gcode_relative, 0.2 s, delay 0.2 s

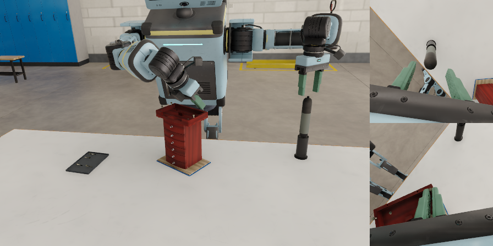R 500 124 241, -48 43 -77, 69 73 -3, 6. L 380 487 263, 0 0 -100, 64 -77 0, 62. Base. Camera 1449 275 575, -90 -20 -38, -20 98 -4

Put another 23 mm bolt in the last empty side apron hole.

T1 G91 G1 X0.6 Y-0.4 Z-2.4 A0.0 B0.0 C0.0 S0.0
